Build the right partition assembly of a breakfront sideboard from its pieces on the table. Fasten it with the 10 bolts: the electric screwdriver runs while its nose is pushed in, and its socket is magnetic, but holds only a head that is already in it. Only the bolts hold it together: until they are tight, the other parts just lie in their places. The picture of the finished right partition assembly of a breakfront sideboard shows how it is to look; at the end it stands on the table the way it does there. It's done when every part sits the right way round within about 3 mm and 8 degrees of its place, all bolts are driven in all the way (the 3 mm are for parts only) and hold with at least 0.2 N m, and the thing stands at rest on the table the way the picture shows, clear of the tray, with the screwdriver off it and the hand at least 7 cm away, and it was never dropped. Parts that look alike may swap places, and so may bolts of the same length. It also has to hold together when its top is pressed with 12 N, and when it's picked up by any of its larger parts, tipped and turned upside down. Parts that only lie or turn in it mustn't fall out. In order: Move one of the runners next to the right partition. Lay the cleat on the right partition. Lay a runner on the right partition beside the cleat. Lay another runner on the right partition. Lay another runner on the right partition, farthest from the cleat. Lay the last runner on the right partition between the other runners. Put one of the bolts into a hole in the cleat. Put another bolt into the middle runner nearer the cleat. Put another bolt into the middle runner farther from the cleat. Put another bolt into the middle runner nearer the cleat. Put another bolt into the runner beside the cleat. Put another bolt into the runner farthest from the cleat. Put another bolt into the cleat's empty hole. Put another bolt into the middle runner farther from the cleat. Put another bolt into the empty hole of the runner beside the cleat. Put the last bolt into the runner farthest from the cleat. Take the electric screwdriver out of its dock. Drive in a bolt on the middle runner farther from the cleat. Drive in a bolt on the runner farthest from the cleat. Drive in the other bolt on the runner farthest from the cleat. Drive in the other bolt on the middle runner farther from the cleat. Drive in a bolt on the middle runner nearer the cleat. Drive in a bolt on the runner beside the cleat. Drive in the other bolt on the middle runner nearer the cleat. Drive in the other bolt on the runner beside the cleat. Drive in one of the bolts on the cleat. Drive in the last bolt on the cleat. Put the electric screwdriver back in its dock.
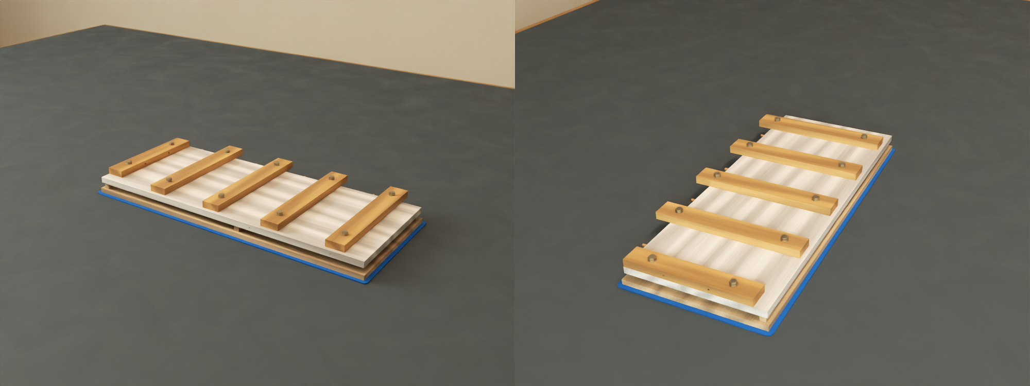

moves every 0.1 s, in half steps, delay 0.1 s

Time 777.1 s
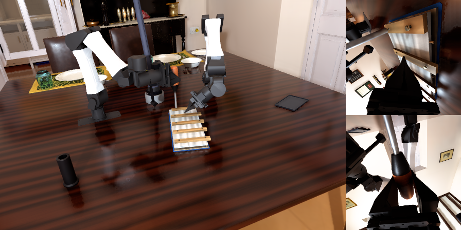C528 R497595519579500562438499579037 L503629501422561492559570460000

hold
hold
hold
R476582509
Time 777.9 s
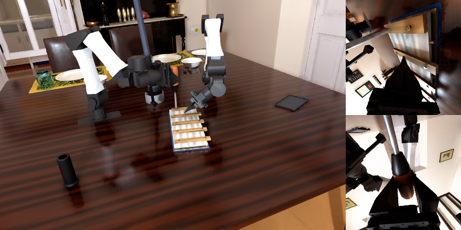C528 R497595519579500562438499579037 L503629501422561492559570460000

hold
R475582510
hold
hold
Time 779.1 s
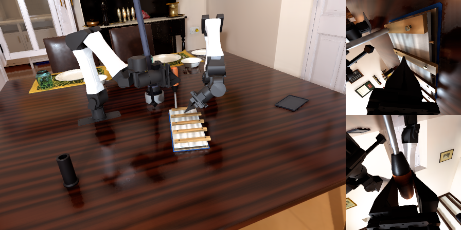C528 R497595519579500562438499579037 L503629501421561492559570460000

R476584509
hold
hold
hold
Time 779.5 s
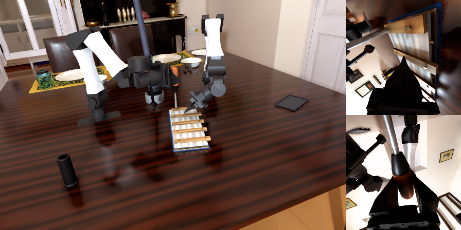C528 R497596519579500562438499579037 L503629501421561492559570460000

hold
hold
hold
hold
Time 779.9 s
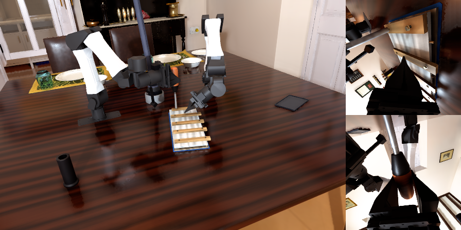C528 R497596519579500562438499579037 L503629501421561492559570460000

hold
R476584509
hold
R475582510514500536500
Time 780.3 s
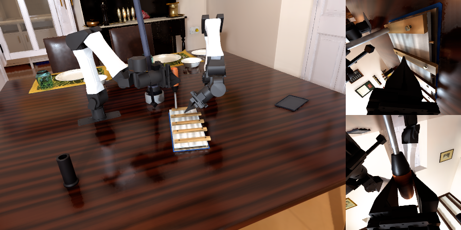C528 R497596519579500562438499579037 L503629501421561492559570460000

R475582510
hold
hold
hold
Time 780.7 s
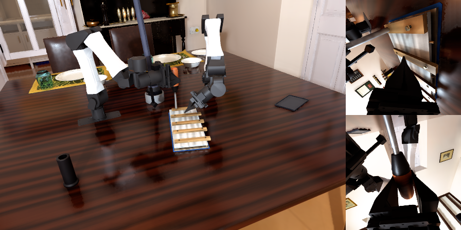C528 R497596519578500562438499578037 L503629501421561492559570460000

hold
R475584510
hold
hold
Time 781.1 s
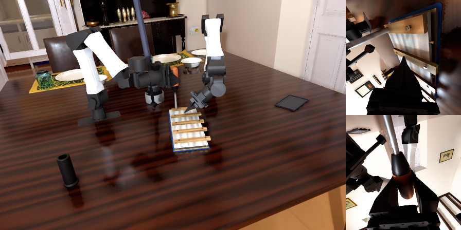C528 R497596519578500562438499578037 L503629501421561492559570460000

hold
hold
R476584509
hold
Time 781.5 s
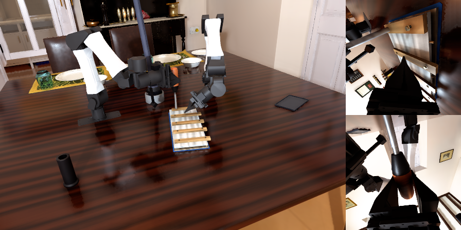C528 R497596519579500562438499579037 L503629501421561492559570460000

hold
hold
hold
hold
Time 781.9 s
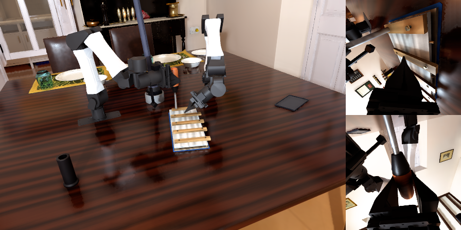C528 R497596519578500562438499578037 L503629501421561492559570460000

hold
hold
hold
hold
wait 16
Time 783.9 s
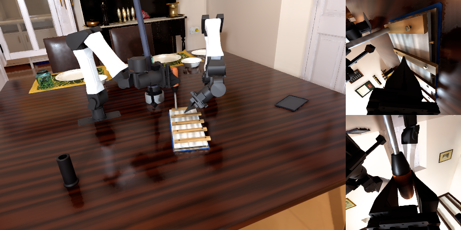C528 R497596519578500562438500578037 L503629501421561492559570460000

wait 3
R482562505512502529500
R490532499507502517500
R496502499502500504500
R503474497497500492500
R507452495493500481500
R508430494490500472500
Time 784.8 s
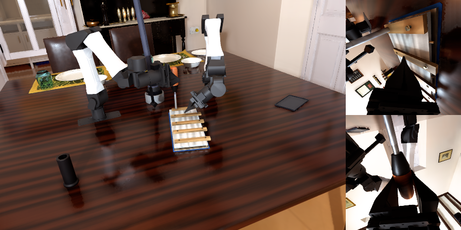C528 R497595519578499562438501578037 L503629501421561492559570460000

R509416492488500468500
R508406494488500465500
R508398494486500464500
R505394494
R511412496490500472500
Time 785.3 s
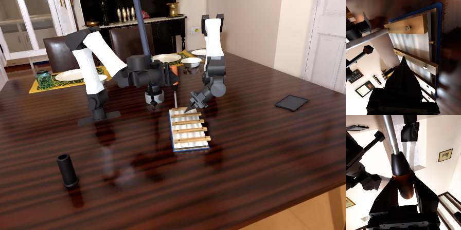C528 R497590519578496562438504578037 L503629501421561492559570460000

R521440497496500486500
R537456498498500490500
R557460499496500489500
R570464503496500489500
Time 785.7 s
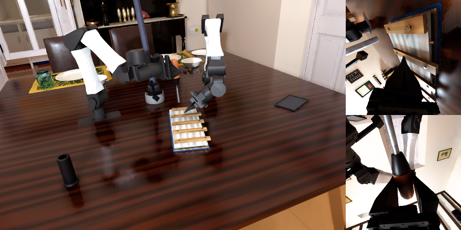C528 R501586518578496562438505578037 L503629501421561492559570460000

R574466504496500489500
R568468504
R557468505
R540476503
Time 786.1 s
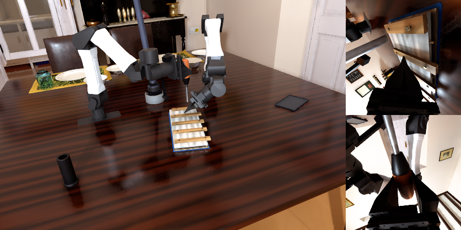C528 R512587520578497563437502578037 L503629501421561492559570460000

R521486503495500485500
R513484501
R508472499
hold
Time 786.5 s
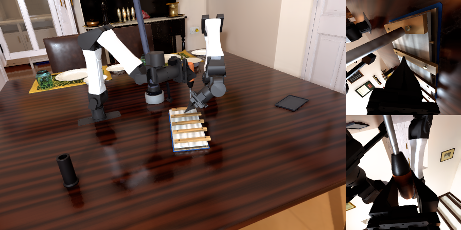C528 R515591520578498563437500578037 L503629501421561492559570460000

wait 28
R507468498495502485500
R507470498495502488500
R507474498496500489500
R507474498
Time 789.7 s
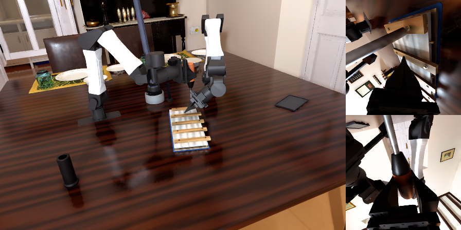C528 R515592520578499563437499578037 L503629501421561492559570460000

R510472498
R510474498496500486500
R504488501498500493500
R500508503500500503500
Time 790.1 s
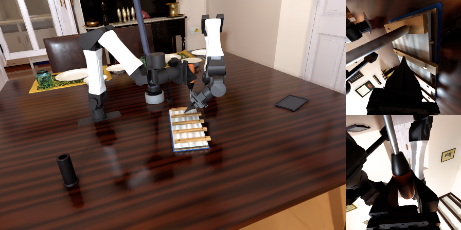C528 R515593520578500563437498578037 L503629501421561492559570460000

R500512500502500504500
hold
hold
hold
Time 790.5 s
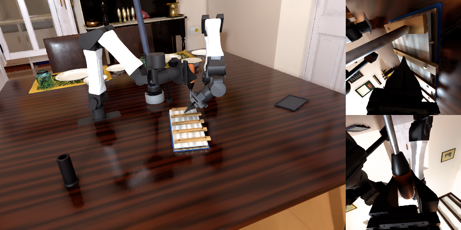C528 R515593520578500563437498578037 L503629501421561492559570460000

hold
hold
hold
hold
